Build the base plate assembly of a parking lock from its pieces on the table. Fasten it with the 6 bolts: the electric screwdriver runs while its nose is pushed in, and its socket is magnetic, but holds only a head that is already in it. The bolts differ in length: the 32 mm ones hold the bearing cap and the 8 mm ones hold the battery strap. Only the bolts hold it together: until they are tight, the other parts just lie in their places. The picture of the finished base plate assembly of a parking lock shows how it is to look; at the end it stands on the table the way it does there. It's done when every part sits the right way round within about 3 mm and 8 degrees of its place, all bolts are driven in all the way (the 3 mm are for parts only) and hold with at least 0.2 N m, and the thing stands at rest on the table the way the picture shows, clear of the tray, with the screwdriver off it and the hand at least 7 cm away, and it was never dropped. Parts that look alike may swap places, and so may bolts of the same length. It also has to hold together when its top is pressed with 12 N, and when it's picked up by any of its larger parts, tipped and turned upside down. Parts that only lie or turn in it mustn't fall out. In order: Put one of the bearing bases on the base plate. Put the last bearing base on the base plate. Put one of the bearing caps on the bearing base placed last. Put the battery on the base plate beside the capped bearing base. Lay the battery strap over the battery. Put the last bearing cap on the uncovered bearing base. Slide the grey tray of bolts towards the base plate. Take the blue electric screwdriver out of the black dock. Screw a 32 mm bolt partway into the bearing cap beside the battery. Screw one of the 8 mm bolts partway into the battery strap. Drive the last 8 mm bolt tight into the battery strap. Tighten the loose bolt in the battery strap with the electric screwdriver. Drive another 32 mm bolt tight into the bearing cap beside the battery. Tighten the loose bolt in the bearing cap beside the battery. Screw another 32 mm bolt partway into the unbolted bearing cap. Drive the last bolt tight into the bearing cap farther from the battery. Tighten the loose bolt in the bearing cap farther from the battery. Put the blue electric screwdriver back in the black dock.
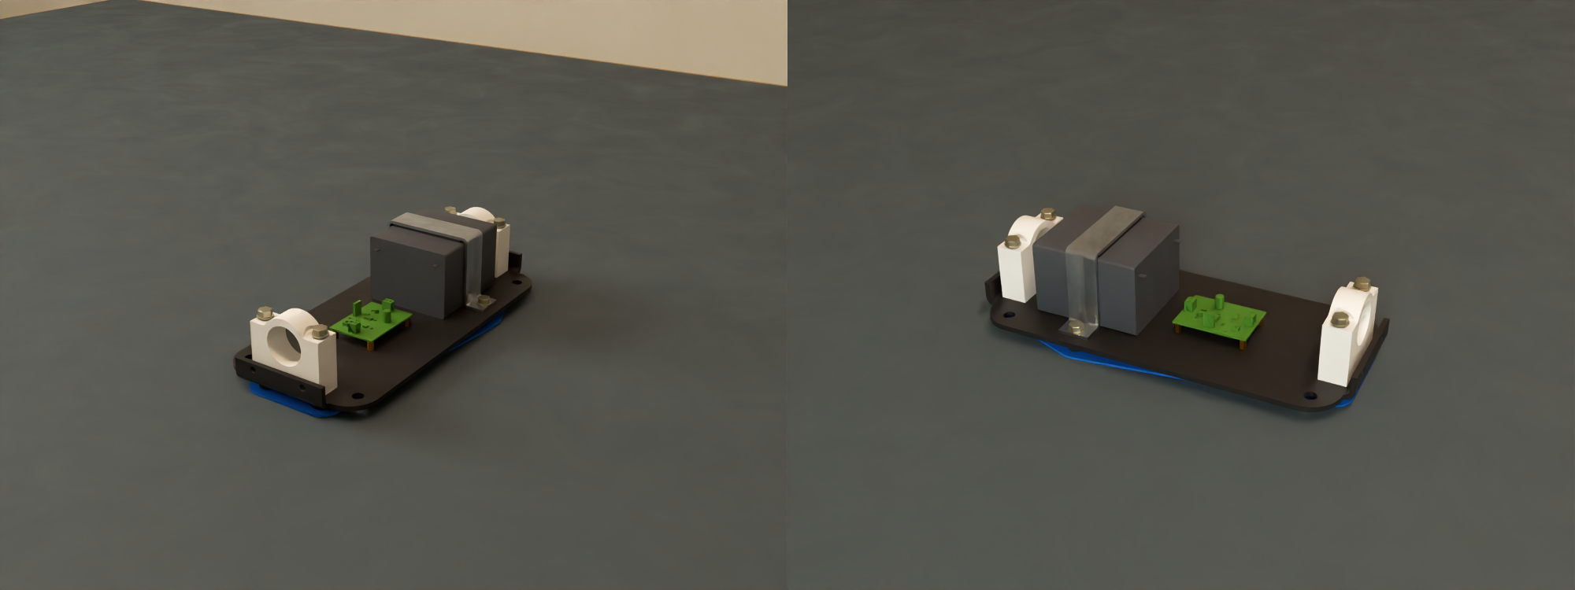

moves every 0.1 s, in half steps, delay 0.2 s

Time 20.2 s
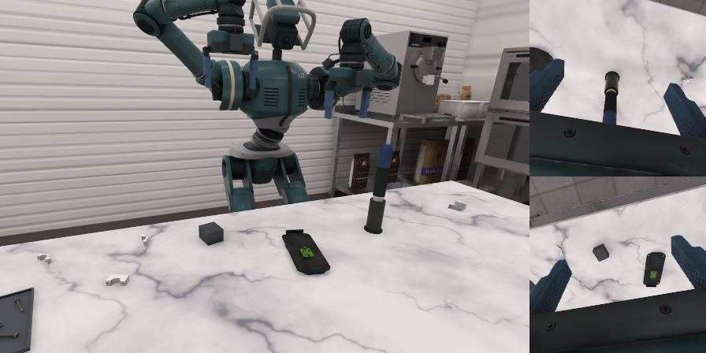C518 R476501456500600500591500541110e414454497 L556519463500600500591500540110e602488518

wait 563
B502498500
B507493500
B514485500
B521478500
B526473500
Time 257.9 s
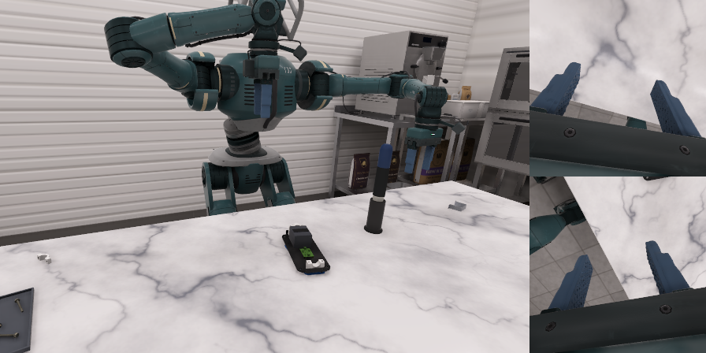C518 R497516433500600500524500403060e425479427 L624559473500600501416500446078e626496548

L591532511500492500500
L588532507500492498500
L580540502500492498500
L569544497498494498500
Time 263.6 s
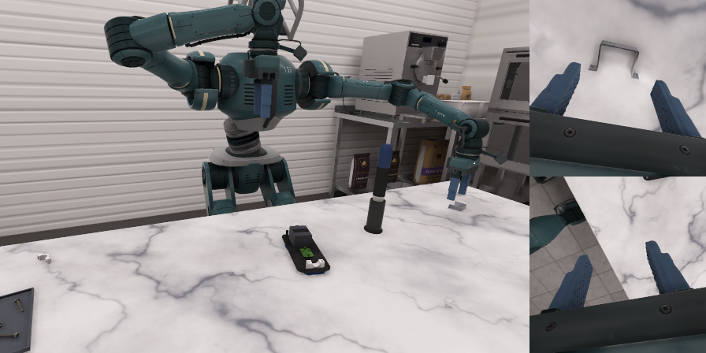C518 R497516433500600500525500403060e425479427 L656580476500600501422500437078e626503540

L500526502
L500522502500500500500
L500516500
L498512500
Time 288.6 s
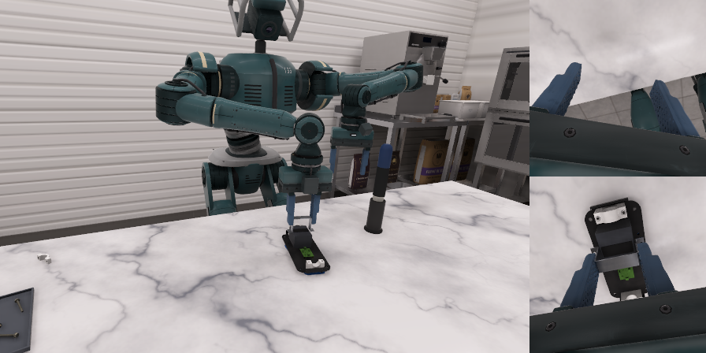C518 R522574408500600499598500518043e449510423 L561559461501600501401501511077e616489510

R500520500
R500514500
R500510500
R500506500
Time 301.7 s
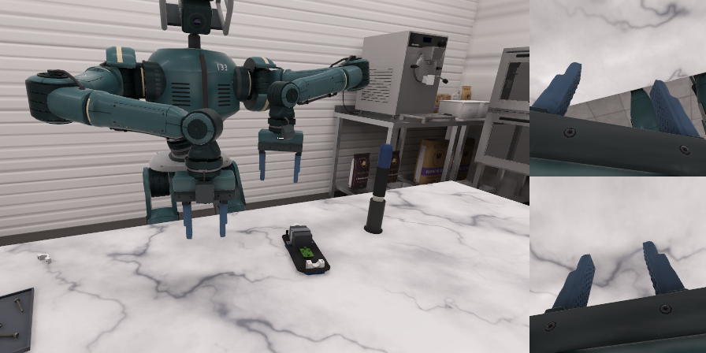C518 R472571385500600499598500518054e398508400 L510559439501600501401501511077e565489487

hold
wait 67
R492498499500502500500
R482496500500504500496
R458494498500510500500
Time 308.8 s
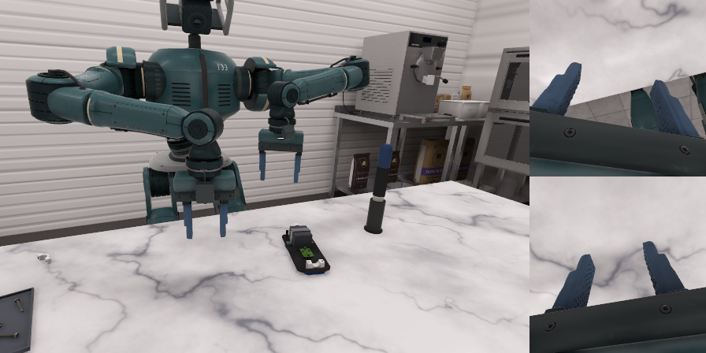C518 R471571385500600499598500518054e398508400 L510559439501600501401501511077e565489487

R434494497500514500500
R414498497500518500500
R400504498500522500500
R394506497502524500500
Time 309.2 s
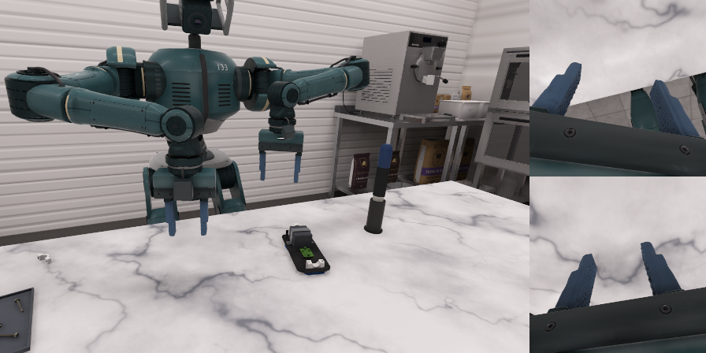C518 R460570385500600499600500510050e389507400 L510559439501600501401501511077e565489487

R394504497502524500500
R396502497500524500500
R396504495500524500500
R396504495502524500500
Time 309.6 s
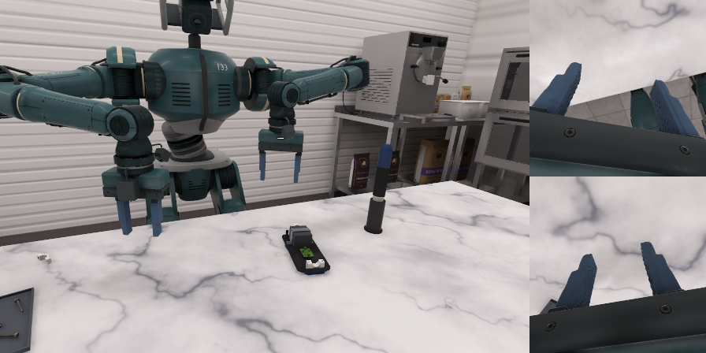C518 R437571385501600499600499491050e367507404 L510559439501600501401501511077e565489487

R396504497502522502500
R396504499502522502500
R398504500500524500500
R402506498500522500500
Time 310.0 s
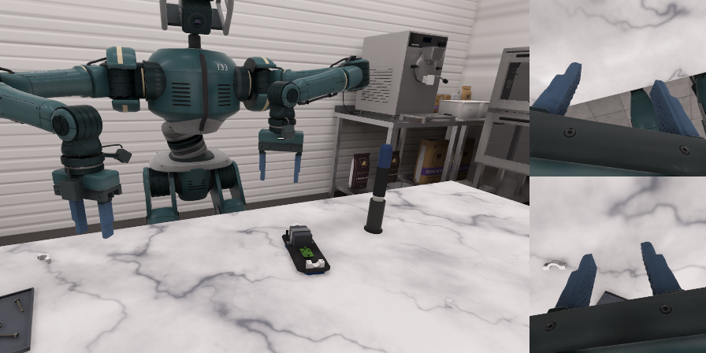C518 R411572384500600500596500472050e344505417 L510559439501600501401501511077e565489487

R408508497502520500500
R430516497500516500500
R454524499500510502500
R478524500
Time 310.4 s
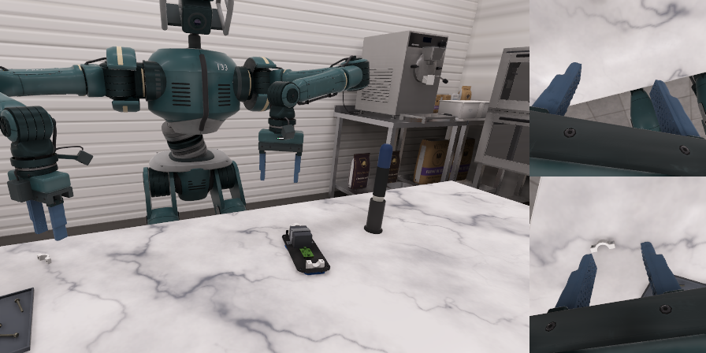C518 R393573384501600500591499458050e334504427 L510559439501600501401501511077e565489487

R494518499500502500500
R500510500
hold
hold
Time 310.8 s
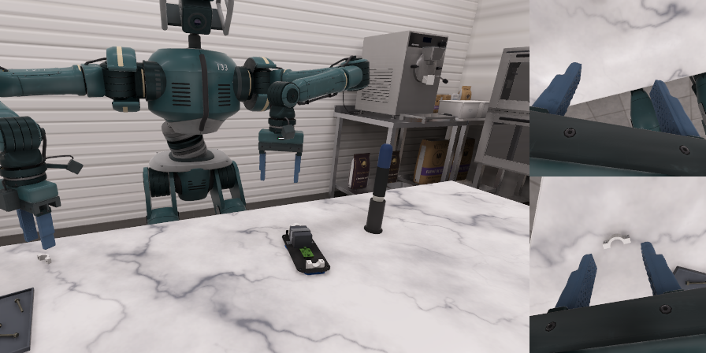C518 R388578384501600500589499455050e331504430 L510559439501600501401501511077e565489487

hold
hold
hold
R500500500
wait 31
R500506500
R500514502500498500500
R500522502500496502500
R500530502500496502500
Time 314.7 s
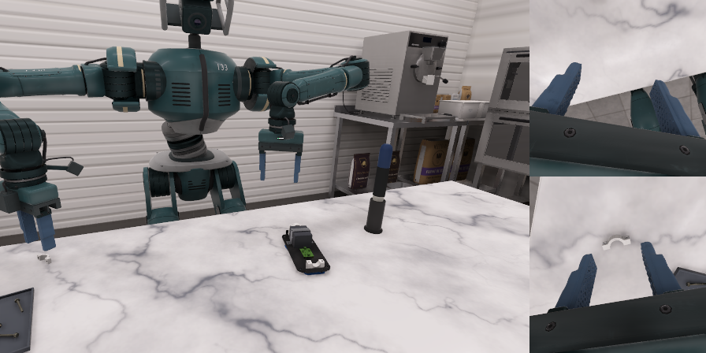C518 R388579384501600500589499455050e331504430 L510559439501600501401501511077e565489487

R500532502
R498530500
R498522500
R500512500
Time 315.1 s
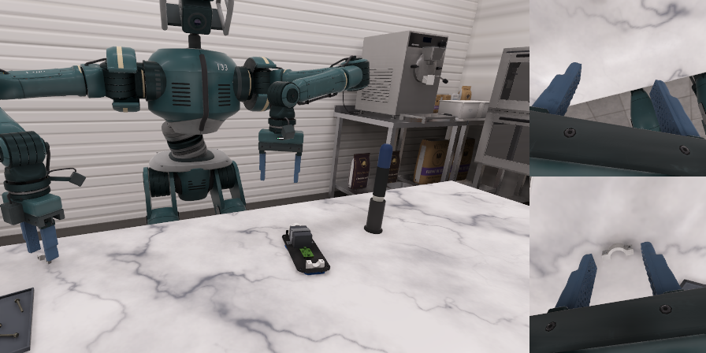C518 R388585384500600500590500457050e332506429 L510559439501600501401501511077e565489487

R502506500
hold
hold
R500500500500500500460
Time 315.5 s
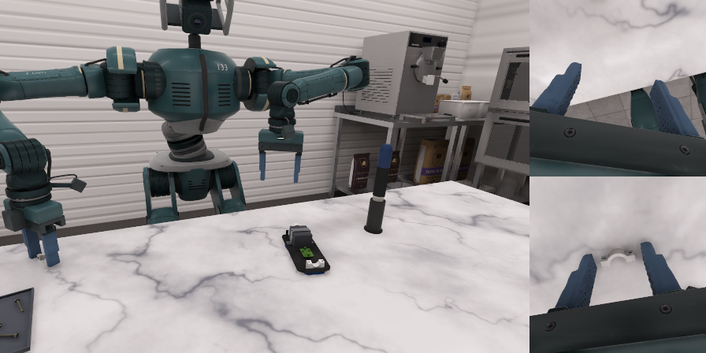C518 R388588384500600500590500457050e333507428 L510559439501600501401501511077e565489487

R500500500500500500460
R500500500500500500460
R500500500500500500461
hold
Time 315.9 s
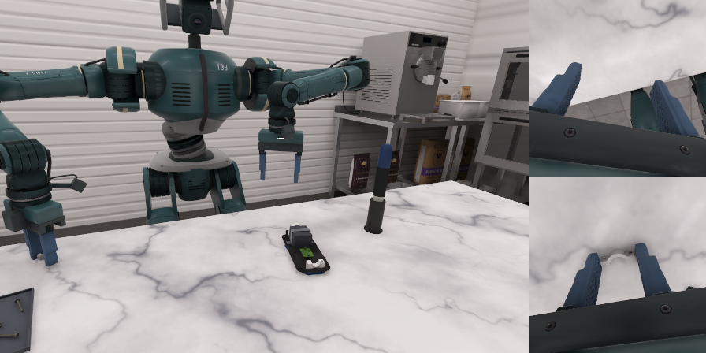C518 R388588384500600500590500457035e333507428 L510559439501600501401501511077e565489487

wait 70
R500496500
R500488500
R502476500
R508462503500504498500
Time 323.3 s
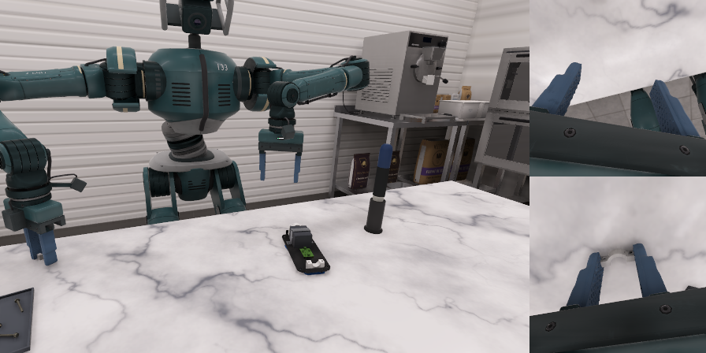C518 R388587384500600500590500457034e333507428 L510559439501600501401501511077e565489487

R523452508503510494500e498484502 L496498498500500502500
R545452517503520490500 L487494491499498510500
R564456525503528486500 L474490481498496520460
R577456530504534482500 L459482470499494532460
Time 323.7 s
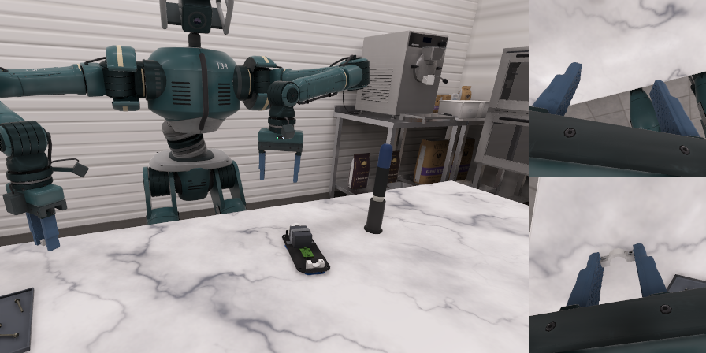C518 R394577386504600501586497450034e332504429 L509558438498600500401498510077e565489487

R583456531506538481500 L442472458498494542460
R585458533508538481500 L429468450499494548464
R585460533510538481500e520494478 L423464448499492552500
R585458531510538481500 L423462448498492554500
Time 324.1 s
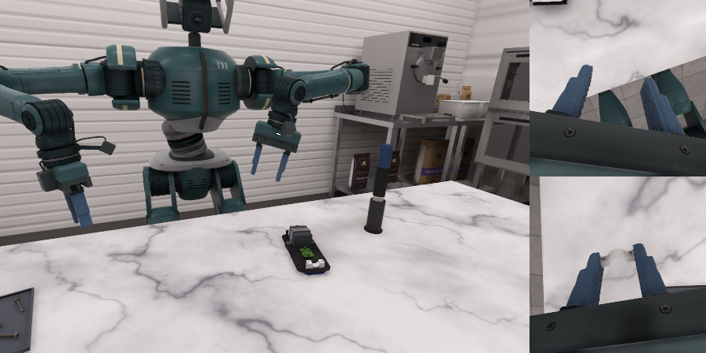C518 R412567393518598502568489428034e335504425 L497553430468595499405469506045e565493485

R585458533512538481500 L425460448500492556500
R585460533514538481500 L427460446502492557500
R585458531514536481500e533496471 L429462449501494552500
R585456535516536482500 L432470457501494546500
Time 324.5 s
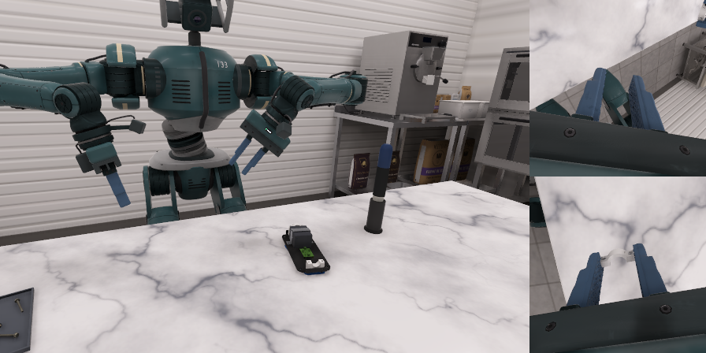C518 R428559399531595503546488412034e339503421 L482545420436577497423436500027e563500482

R581458534516536482500 L441480466500494536500
R575460530516532484500e537494472 L450492477500498524500
R562466522513526487500 L463500486501500512500
R543476514511518491500 L477506494
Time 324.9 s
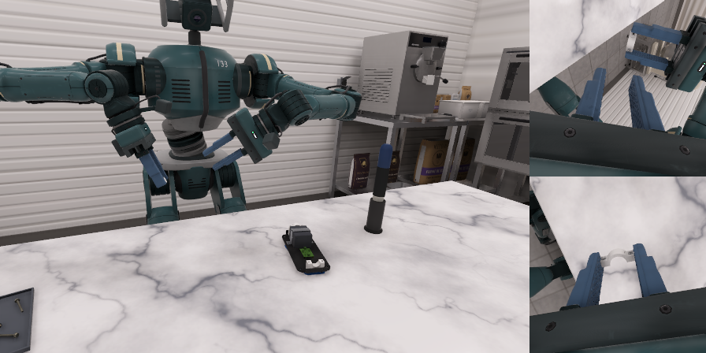C518 R447550407544590503519494402034e347503415 L468539411416554495446416497027e557510476

R525486509507510493500 L488502499
L496504502
hold
hold
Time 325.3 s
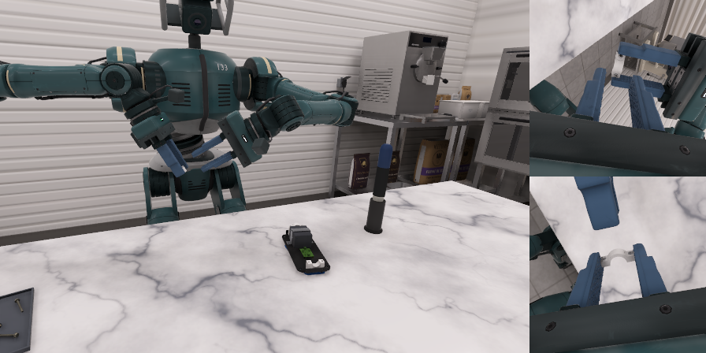C518 R455545409550586504507500400034e353502411 L463540410414551496449414497027e555514473

hold
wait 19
L494504499500498502500
L488508499
L480512500
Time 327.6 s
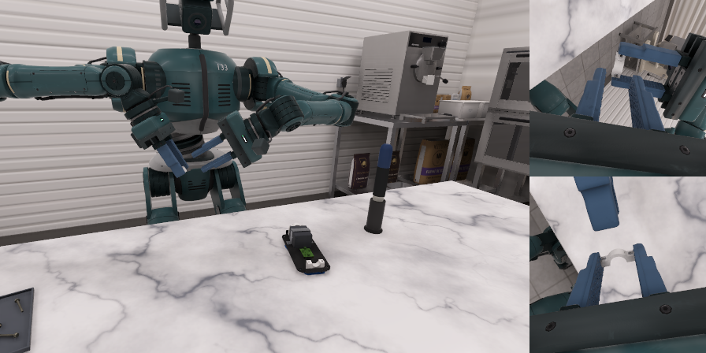C518 R455545409550586504507500400034e352502411 L463540410414550495450414496027e555514473

L474514499
L472516497500498500500
L474516497
L480510498e493498491
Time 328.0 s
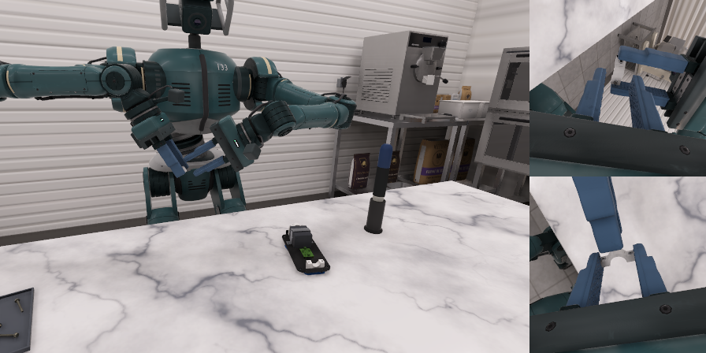C518 R455545409550586504507500400034e352502411 L458543410414550495450414496027e553516472

L488506499
hold
hold
L500500500500500500473
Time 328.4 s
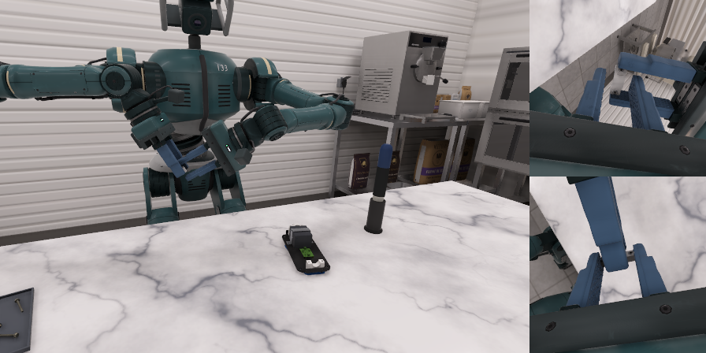C518 R455545409550586504507500400034e352502411 L454545409414550494450414496027e551516469

hold
hold
hold
hold
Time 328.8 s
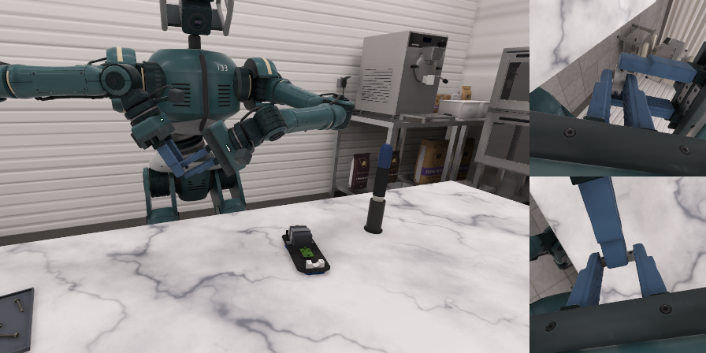C518 R455545409550586504507500400034e352502411 L454545409414550494450414496011e551516469

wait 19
R500500500500500500514
hold
hold
hold
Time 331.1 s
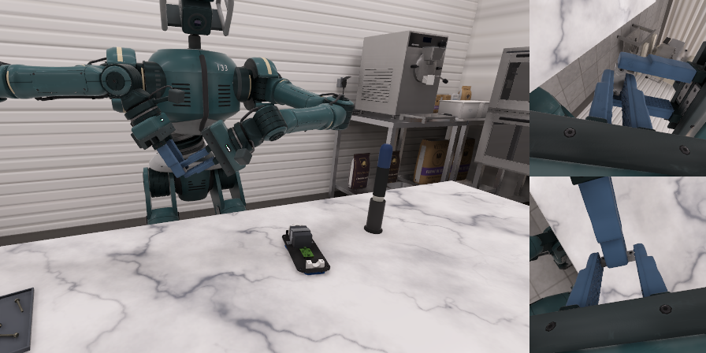C518 R455545409550586504507500400039e352502411 L454545409414550494450414496011e551516469

hold
R498496500
R494490501
R488480501
R484468498
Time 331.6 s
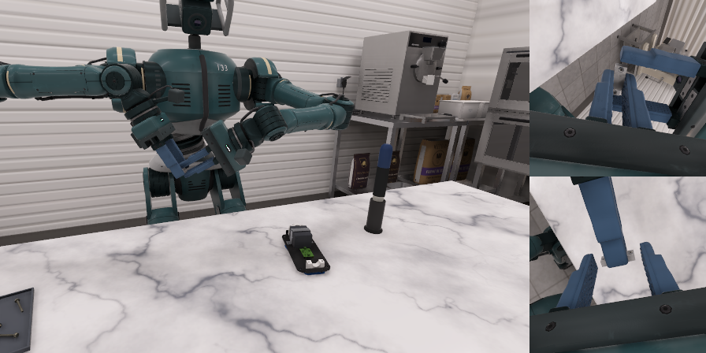C518 R455545409550586504507500400048e352502411 L454545409414550494450414496011e551516469

R480464498497498506500 L506498501
R476468500496496516500 L514498499502498498500
R480480502495492528500 L531502493511492493500
R483494504494488540500 L552508485524484484500
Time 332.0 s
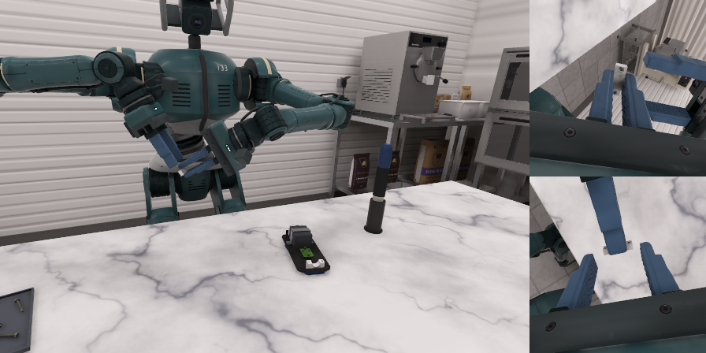C518 R451539409549587503508499400048e350500412 L455545409414550494450414496011e551516470

R487504507493486548500e574464465 L569520477534476477500
R491508507493484550500 L580530468543468470500
R494508503494486540500 L586536467548460467500
R494506501495492526500 L586538467546456464500
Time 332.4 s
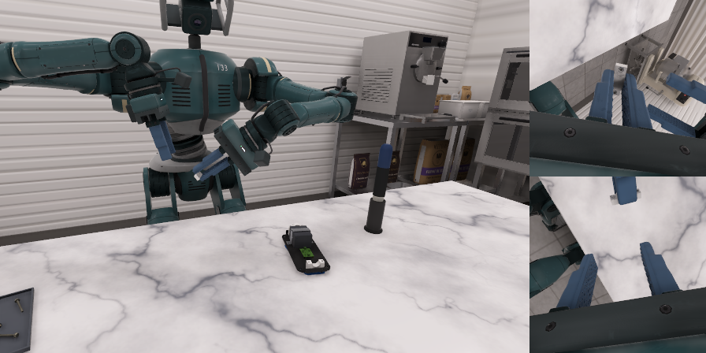C518 R447537410523597502517499401048e360493407 L465547406421560494443422476011e553509470

R496502502497496514500 L586536467542454464500
R498500502499498506500 L588536467540450466500
R500500500 L588536467536448465500
L588534465532446463500
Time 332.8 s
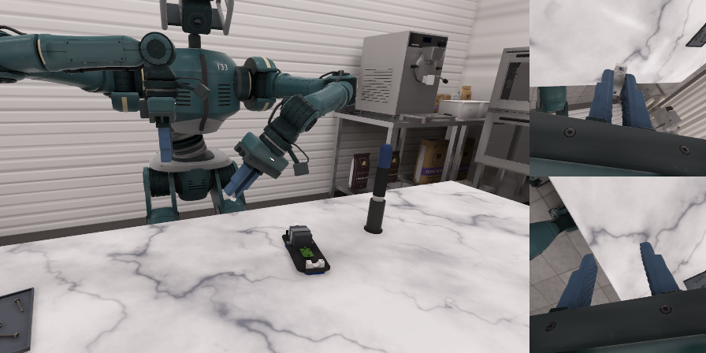C518 R446538411501600500524500403048e371490403 L484555398441581495441453434011e551499467

L590534465526444462500
L590534467522442462500
L588534467518442464500
L584536466514444463500
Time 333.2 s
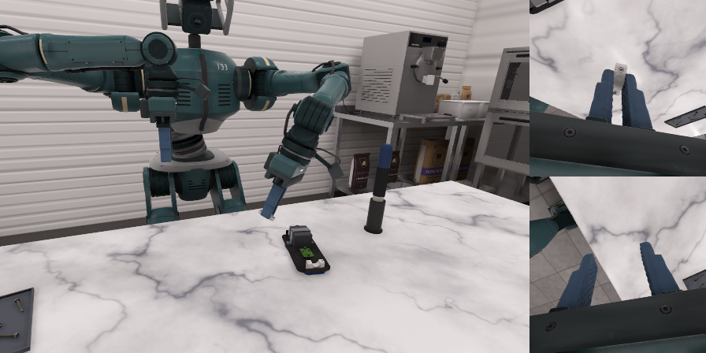C518 R446538411500600500524500403048e372490403 L504563390467594498467486406011e544494462

L571538473509452469500
L550540481506466479500
L529534489503480486500
L513526495501492494500
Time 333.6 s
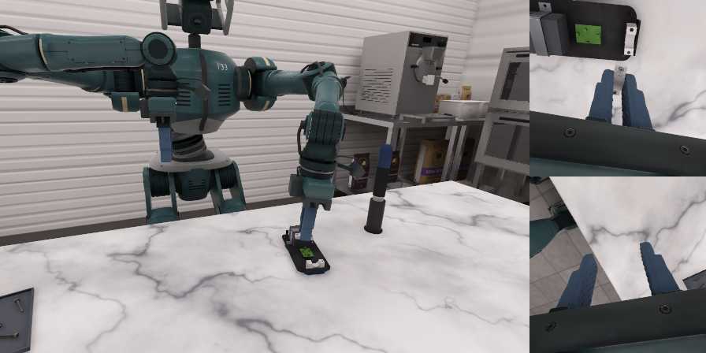C518 R446538411500600500524500403048e372490403 L522570383493600500507501400011e534496455

L504514498
L500506500
hold
hold
